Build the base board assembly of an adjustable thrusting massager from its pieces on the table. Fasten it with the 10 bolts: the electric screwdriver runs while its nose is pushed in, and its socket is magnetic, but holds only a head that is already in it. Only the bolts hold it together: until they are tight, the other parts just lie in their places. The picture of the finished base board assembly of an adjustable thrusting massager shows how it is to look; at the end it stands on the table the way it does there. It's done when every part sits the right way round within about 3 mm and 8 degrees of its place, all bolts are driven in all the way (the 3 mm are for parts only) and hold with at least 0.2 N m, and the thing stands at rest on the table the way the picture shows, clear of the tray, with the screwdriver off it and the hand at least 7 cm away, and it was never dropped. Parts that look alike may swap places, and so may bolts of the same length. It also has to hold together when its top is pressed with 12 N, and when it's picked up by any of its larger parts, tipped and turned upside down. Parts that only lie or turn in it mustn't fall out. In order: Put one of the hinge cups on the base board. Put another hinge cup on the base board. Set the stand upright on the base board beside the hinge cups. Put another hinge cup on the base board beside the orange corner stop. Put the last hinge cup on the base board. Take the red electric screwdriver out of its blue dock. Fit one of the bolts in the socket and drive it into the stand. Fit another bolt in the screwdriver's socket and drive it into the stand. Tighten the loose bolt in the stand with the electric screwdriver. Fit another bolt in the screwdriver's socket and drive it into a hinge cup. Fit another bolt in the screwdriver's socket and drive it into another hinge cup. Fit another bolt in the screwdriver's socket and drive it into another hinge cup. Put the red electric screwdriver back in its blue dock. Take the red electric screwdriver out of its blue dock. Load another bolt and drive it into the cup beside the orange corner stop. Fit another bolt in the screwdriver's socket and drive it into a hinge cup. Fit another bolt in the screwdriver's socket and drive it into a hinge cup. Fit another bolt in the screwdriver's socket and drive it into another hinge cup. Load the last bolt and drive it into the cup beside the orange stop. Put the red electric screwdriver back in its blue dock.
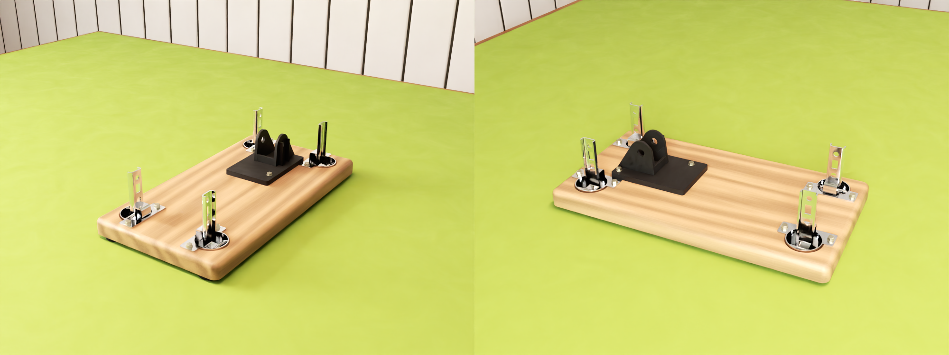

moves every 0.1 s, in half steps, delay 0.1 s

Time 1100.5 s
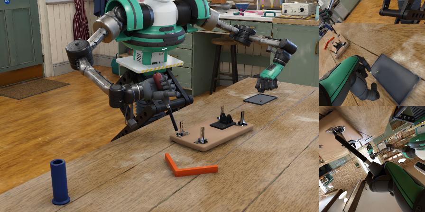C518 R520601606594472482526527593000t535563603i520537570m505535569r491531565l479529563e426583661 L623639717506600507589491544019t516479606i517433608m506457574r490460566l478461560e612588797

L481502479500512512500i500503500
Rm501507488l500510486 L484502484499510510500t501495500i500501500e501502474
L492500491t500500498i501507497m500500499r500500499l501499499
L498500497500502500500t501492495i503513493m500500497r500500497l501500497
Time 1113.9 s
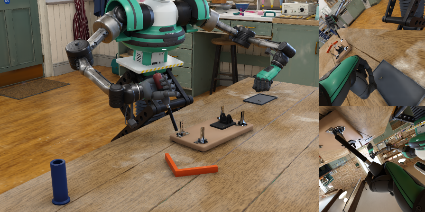C518 R520601606594472482526527593000t535563603i520537570m505535570r491531565l479530564e426583661 L618640717497600506589500546000t518461603i520448603m506457571r490460564l479461557e611590798

Rl499510485 Lm500500501r500500501
hold
hold
Rl500510485
hold
hold
Rr499511489
hold
hold
Rm499507487
hold
hold
hold
Rm500507487
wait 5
Rm501507487
Ri500507485
hold
hold
hold
hold
Ri501507485 L499510503502504499500
L498524505502508499500
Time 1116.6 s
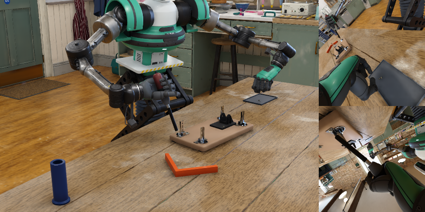C518 R520601606594472482526527593000t535563603i519537570m506535570r491531565l478529564e426583661 L618640717497600506589500546004t518467606i518439608m506457574r490460566l478461559e611590798

L496534505500508500500e500504496
L496536505499508498500
Rm500507487 L498530504499506498500
L499524503
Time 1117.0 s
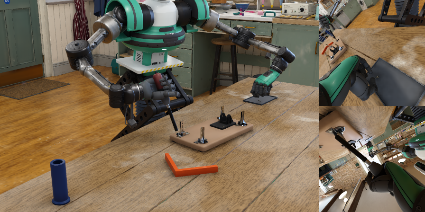C518 R520601606594472482526527593000t535563603i520537570m506535570r491531565l478529564e426583661 L617647718498600507591499541004t518467606i518439608m506457574r490460566l478461559e610591796

L500516500
hold
L500500500
Ri502507486
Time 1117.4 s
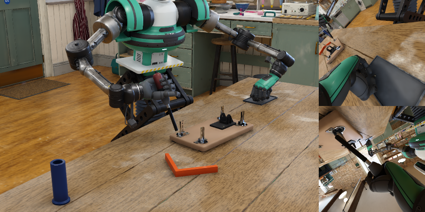C518 R520601606594472482526527593000t535563603i520537570m506535570r491531565l478529564e426583661 L617650718498600506592499540004t518467606i518439608m506457574r490460566l478461559e610592796

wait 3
L500502500
L500504500
L498504501
L499504503
Ri501507485 L501504502
